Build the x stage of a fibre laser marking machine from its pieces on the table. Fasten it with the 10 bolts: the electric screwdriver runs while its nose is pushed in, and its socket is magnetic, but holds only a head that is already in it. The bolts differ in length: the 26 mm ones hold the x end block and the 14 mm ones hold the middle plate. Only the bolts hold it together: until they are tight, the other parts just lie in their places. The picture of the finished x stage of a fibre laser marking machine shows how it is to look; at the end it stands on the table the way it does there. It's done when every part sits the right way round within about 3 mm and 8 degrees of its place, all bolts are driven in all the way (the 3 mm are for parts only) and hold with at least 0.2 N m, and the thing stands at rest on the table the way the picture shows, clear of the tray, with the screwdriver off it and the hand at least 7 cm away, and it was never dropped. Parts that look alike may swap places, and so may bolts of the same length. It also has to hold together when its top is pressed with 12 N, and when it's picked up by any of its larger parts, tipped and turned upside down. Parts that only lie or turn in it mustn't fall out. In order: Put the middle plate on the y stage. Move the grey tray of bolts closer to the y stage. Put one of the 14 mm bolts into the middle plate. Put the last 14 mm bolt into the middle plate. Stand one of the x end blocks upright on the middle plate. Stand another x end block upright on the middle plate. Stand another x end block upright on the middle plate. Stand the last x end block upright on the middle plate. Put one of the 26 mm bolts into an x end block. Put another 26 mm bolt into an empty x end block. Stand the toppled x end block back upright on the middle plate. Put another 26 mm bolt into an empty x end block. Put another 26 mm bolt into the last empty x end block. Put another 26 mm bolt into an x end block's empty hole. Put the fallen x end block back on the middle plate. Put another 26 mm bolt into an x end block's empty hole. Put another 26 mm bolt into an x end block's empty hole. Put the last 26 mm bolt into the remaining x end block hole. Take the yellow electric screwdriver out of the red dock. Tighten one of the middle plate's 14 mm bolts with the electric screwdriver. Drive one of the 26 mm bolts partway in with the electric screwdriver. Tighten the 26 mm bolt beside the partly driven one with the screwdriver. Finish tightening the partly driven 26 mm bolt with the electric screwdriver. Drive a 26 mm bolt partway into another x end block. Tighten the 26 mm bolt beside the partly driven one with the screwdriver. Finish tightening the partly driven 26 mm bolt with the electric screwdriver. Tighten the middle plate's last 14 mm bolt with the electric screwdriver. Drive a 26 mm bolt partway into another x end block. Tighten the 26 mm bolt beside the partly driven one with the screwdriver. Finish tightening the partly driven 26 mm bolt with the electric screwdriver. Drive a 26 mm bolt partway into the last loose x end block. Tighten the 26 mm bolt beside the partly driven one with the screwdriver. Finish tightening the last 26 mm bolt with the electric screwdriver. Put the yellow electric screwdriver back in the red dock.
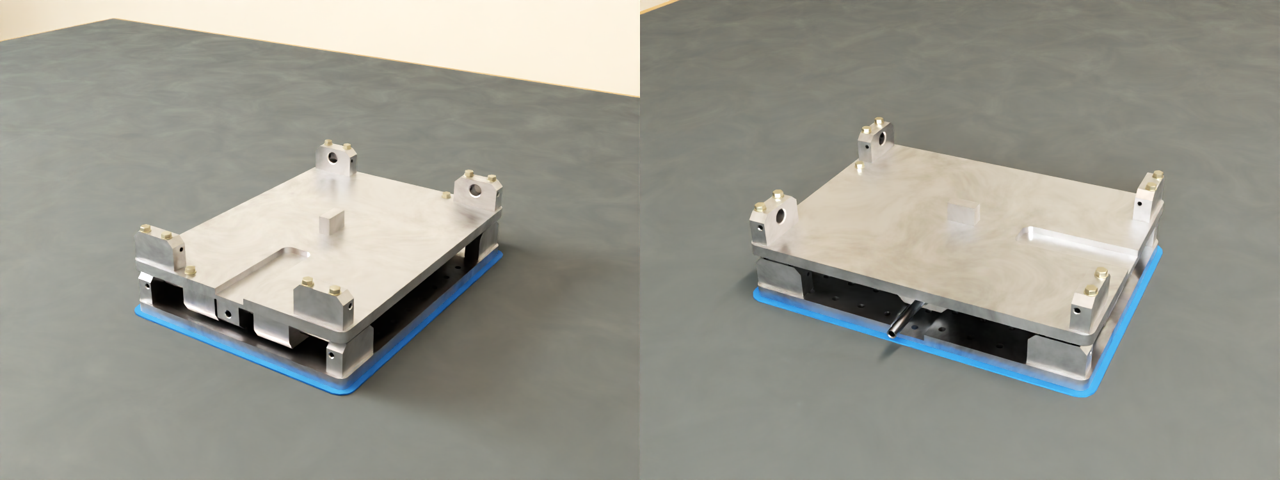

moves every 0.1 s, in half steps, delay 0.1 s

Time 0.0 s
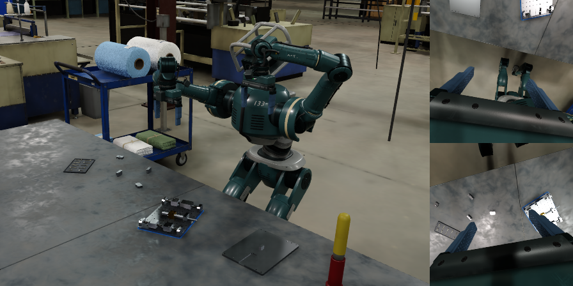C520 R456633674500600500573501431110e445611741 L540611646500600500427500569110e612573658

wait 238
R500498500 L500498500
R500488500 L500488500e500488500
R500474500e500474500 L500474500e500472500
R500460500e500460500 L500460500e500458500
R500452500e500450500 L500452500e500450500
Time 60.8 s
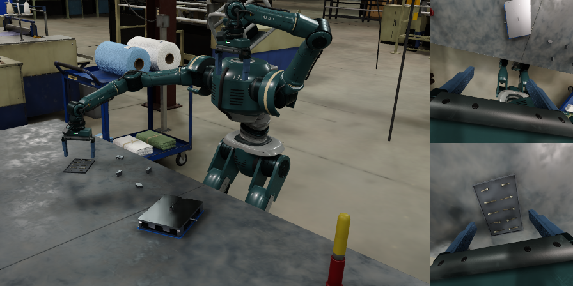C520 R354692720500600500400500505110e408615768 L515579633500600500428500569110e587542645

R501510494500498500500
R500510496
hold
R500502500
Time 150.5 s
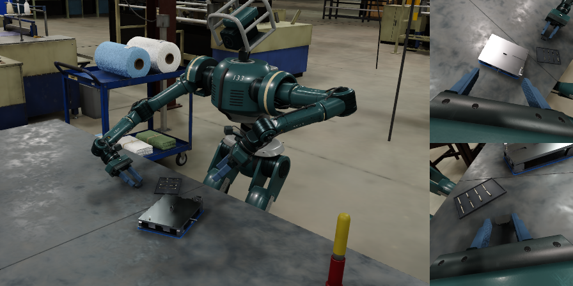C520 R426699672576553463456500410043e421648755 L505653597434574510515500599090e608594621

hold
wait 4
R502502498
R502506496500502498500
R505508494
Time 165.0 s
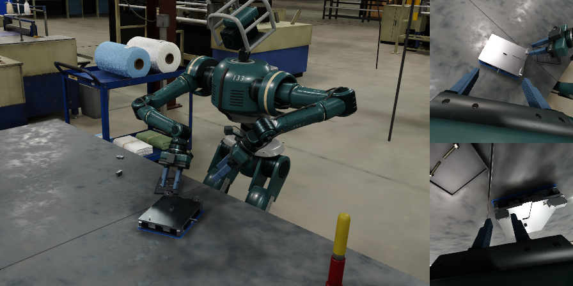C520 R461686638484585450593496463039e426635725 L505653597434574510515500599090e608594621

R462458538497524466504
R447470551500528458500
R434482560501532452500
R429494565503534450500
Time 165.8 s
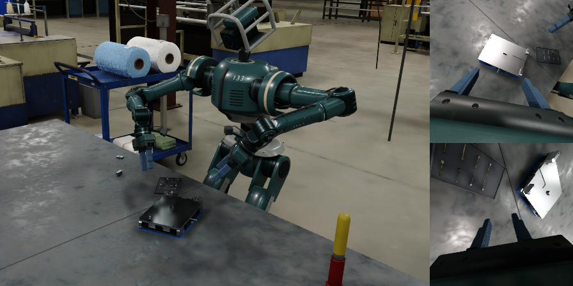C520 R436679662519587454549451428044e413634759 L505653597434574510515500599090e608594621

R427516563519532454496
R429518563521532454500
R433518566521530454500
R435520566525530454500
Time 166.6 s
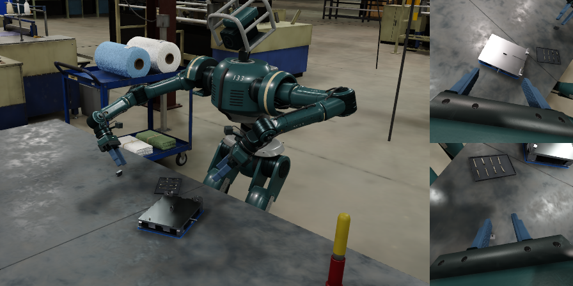C520 R406688690557574465478473406042e413634774 L505653597434574510515500599090e608594621

R456538542529520469500
R471534531522514478497
R486524517514508485500
R495514508509504493500
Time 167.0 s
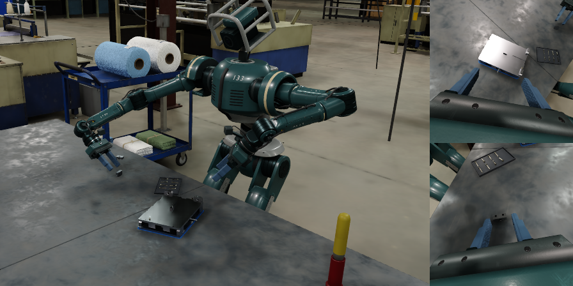C520 R398695698568566470462497408043e414636764 L505653597434574510515500599090e608594621

hold
hold
hold
hold
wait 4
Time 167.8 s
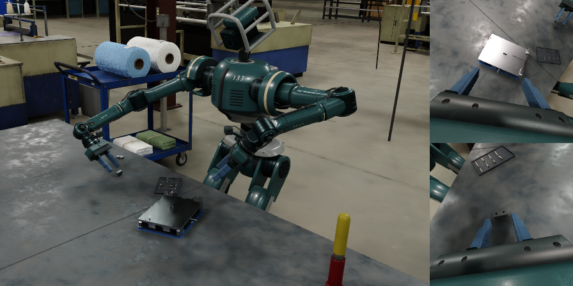C520 R398696699569566471461500408043e414637762 L505653597434574510515500599090e608594621

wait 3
R502502498
R504506498
R508510497
R512514497498500500500
R514516497
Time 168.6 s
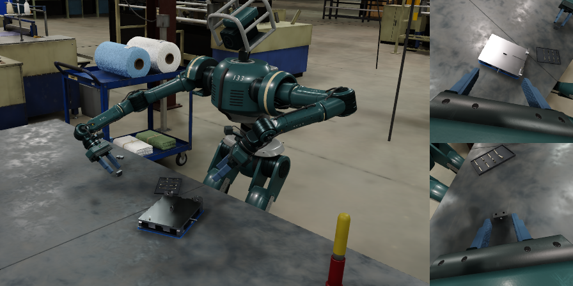C520 R399698698569566471461500408043e414638762 L505653597434574510515500599090e608594621

R512514497
R508510497
R504508496
R504506498500500500476
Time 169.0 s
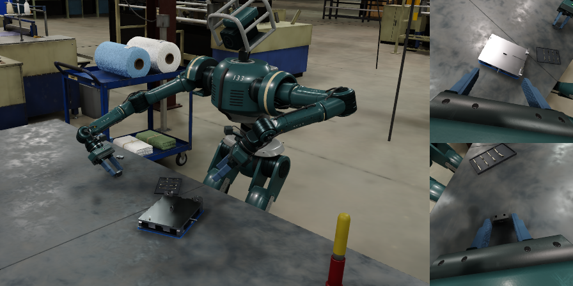C520 R401701697569566470461499408043e415639763 L505653597434574510515500599090e608594621

hold
hold
hold
hold
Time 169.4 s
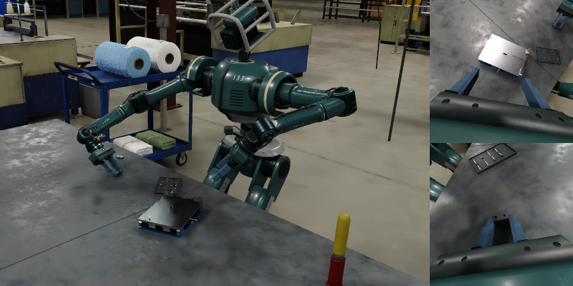C520 R402701697569566470461500408031e415639763 L505653597434574510515500599090e608594621

hold
hold
hold
R500502500
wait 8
Re506512497
R500498500502500502500
R500494500504500504500
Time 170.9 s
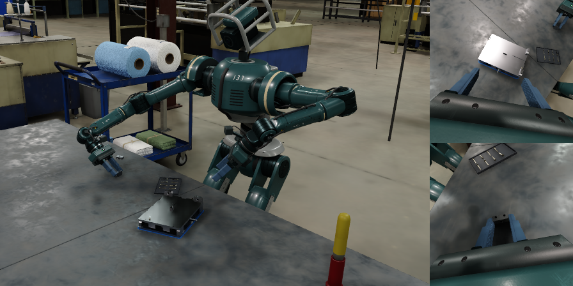C520 R402701697569566471461500408031e416640762 L505653597434574510515500599090e608594621

R500488500506500517500
R498484500513500531500
R500484500518500544500
R500488498521500550500
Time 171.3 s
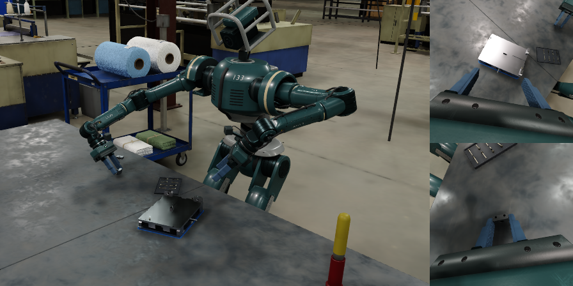C520 R401699697557579476461500408031e415638768 L505653597434574510515500599090e608594621

R500492500521500552500
R500494500523500553500
R500496500523500553500
R500498498523500553500
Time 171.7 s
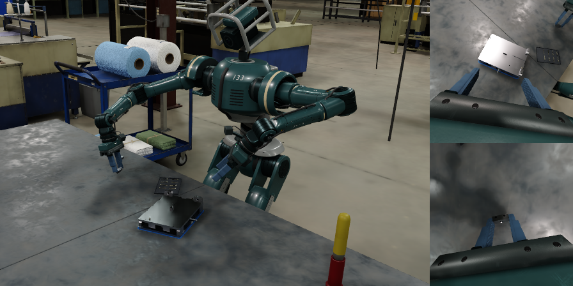C520 R401697697521597491461500408031e413632774 L505653597434574510515500599090e608594621

R500500498523500553500
R500502498523500553500
R500504498521500552500
R502508500523500553500
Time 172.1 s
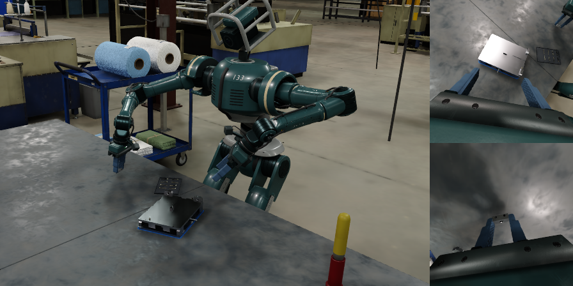C520 R401697697481598508461500408031e412630768 L505653597434574510515500599090e608594621

R502510500523500553500
R500510498521500550500
R502510498516500542500e509512447
R502510500511500527500e506500456
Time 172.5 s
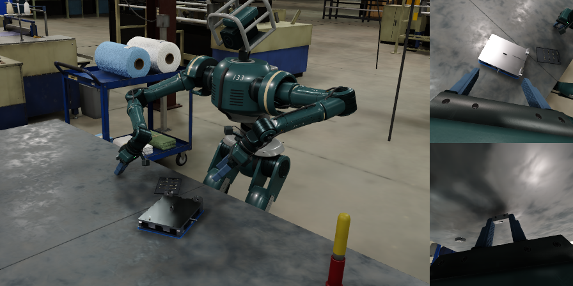C520 R402698697447582522461500408031e413634757 L505653597434574510515500599090e608594621

R500506500507500515500
hold
hold
hold
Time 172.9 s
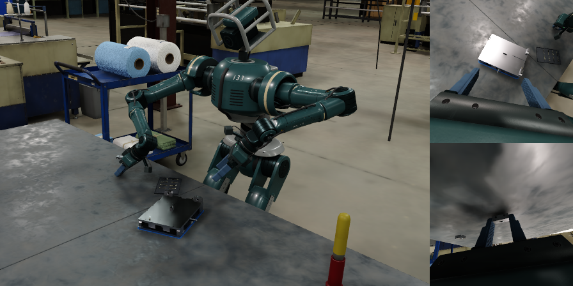C520 R402699697439575525461499408031e414634751 L505653597434574510515500599090e608594621

hold
R500502500
R500504500e497492494
R500506500
R500506500e497488492
R500506500
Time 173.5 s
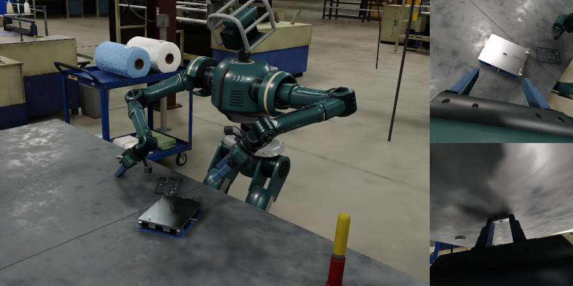C520 R402700697439575525462499408031e414633750 L505653597434574510515500599090e608595621

R498506500
R500500500
hold
hold
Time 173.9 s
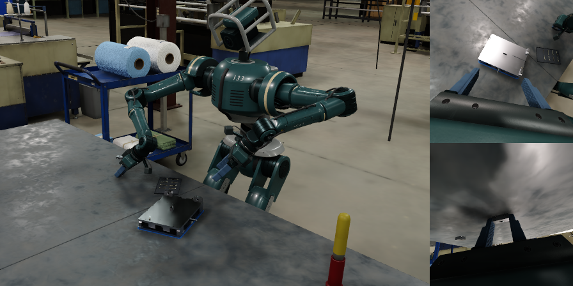C520 R402701697439575525461499408031e414632749 L505653597434574510515500599090e608594621

hold
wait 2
R498500500500500500515
R498500500500500500512
hold
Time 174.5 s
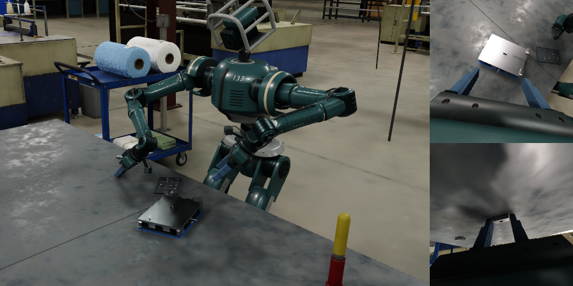C520 R402701697439575525461500408040e414632749 L505653597434574510515500599090e608594621

R500500500
hold
R502500500499500494500
R502498500494500483500
R502498500487500469500
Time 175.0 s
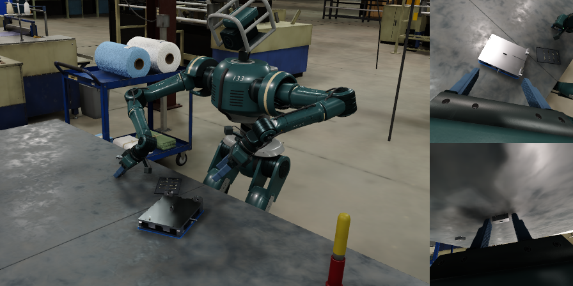C520 R402701697440576525461500408043e414632750 L505653597434574510515500599090e608594621

R502498500480500456500
R500498500477500447500
R500498502478500443500
R500498502478500443500
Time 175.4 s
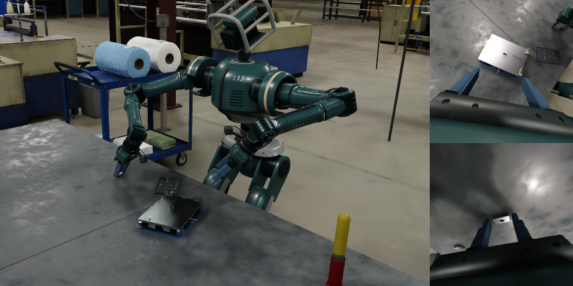C520 R402700697466593514461500408043e411628761 L505653597434574510515500599090e608594621

R498498500476500443500
R498496500476500443500
R498496502476500443500
R498498500476500443500
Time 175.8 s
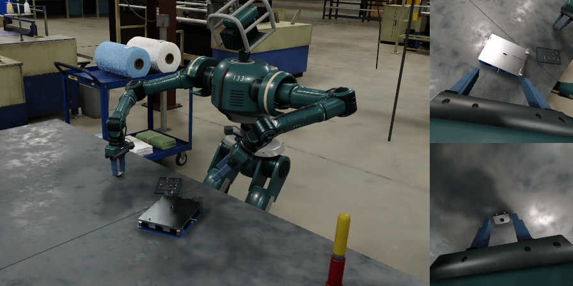C520 R402700697508600497461500408043e411627771 L505653597434574510515500599090e608594621

R498498500476500443500
R500498500477500445500
R500500502477500445500
R500500500479500452500
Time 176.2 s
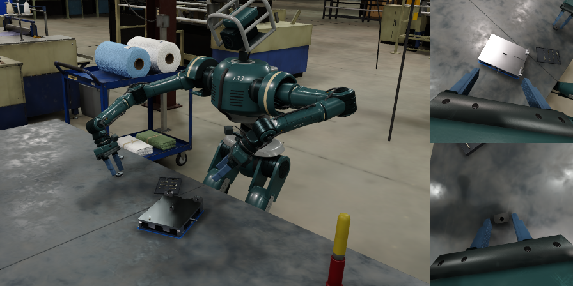C520 R401700697548585480461500408043e412632771 L505653597434574510515500599090e608594621

R498498500483500466500
R498498500492500481500
hold
R500500500
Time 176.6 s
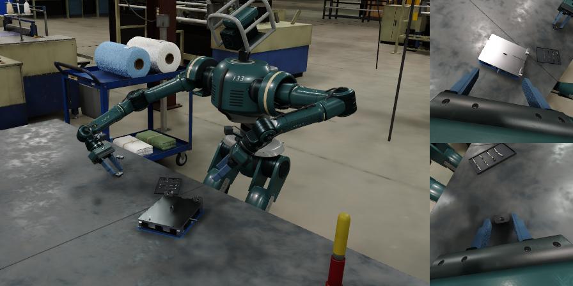C520 R401700697569566471461500408043e414637763 L505653597434574510515500599090e608594621

R500500500500500500500
hold
hold
hold
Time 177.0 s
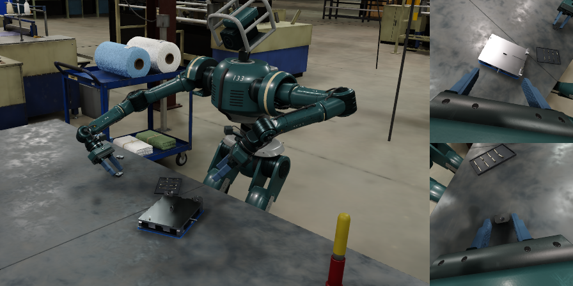C520 R401700697569566471461500408043e414638763 L505653597434574510515500599090e608594621

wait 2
R502500498500498500500
R504502496
R506506497
R506508497
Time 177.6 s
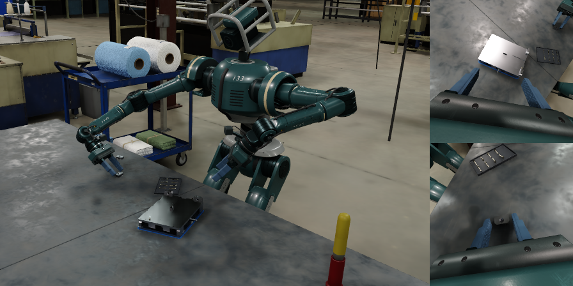C520 R402700697570566471462500408043e414638762 L505653597434574510515500599090e608594621

R504506496
R504504498500500500476
hold
hold
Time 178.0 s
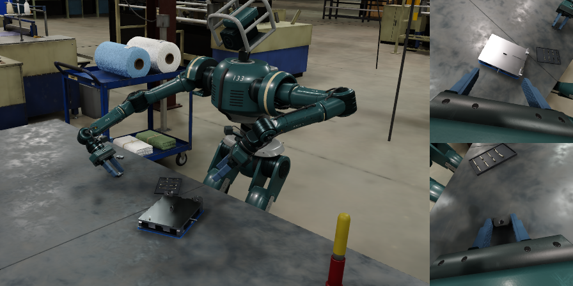C520 R403701696570566471462500408034e415638762 L505653597434574510515500599090e608594621

hold
hold
hold
hold
hold
R500502500
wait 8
Re508516499
hold
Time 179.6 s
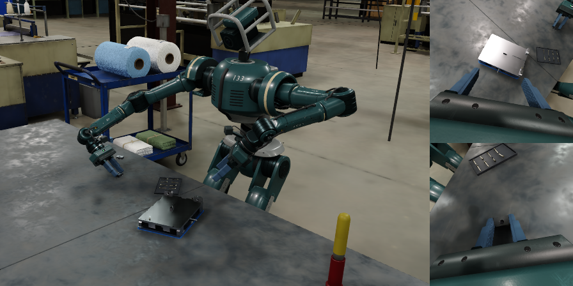C520 R403701696570566471462500408031e415638762 L505653597434574510515500599090e608594621

R500500500
R500496500 L500500500
R500490498498498502500
R503478490493496505500
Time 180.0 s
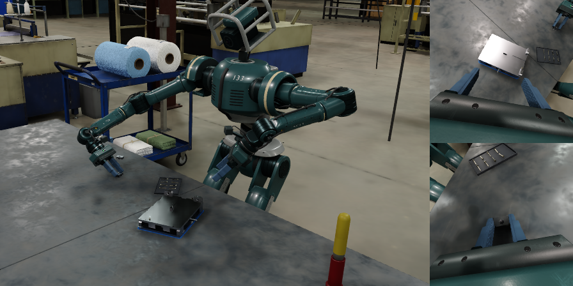C520 R403701696570566471462500408031e416640763 L505653597434574510515500599090e608594621

R508470481489494511500
R518464466480490518500
R525464448473486525500
R530470439469484531500
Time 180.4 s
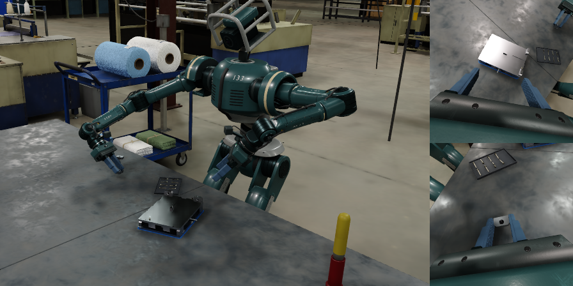C520 R405695692565569469467489406031e415638766 L505653597434574510515500599090e608594621

R533476433468482535500
R535482429470482537500
R536484425470480537500
R534486425472478537500
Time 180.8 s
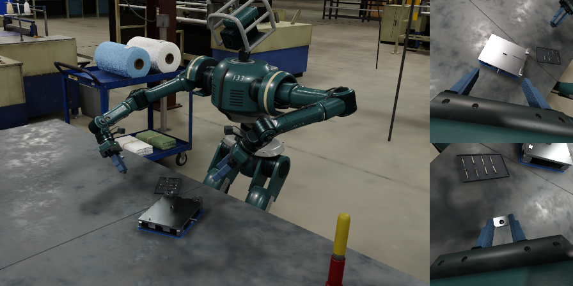C520 R412689677551576460486461409031e415638768 L505653597434574510515500599090e608594621

R534486423474478540500
R534488421476478542500
R534490423478478542500
R534492423482478542500
